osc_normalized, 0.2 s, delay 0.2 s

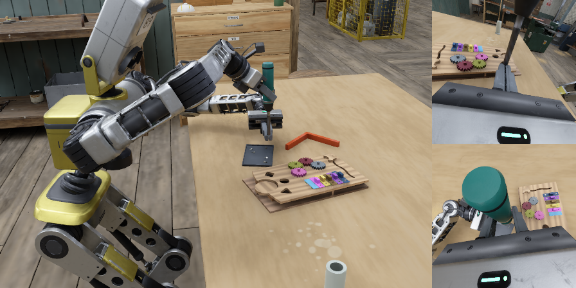R 480 138 234, 63 34 -70, 50 -87 3, 33. L 481 145 96, 9 -98 -17, -100 -9 0, 1. Base. Camera 447 -1137 691, -9 90 -43, 100 8 -4

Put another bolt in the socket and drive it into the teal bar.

[0.000, 0.000, 0.000, 0.000, 0.000, 0.000, 0.97, 0.002, 0.002, 0.003, 0.000, 0.000, 0.000, 0.72, 0.000, 0.000, 0.000]
